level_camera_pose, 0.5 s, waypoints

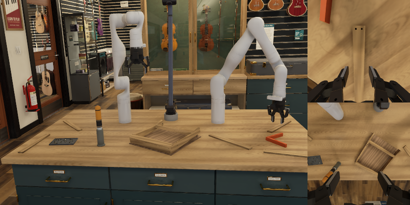R -104 232 1692, 0 100 0, 99 0 -14, 85. L 760 573 1732, 0 100 0, -68 1 73, 49. Camera 633, -1 24 97, 100 4 0
R474558673500600500599500486085 L690643683500600500432501573049

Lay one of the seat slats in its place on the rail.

L690648684500600499432501573044
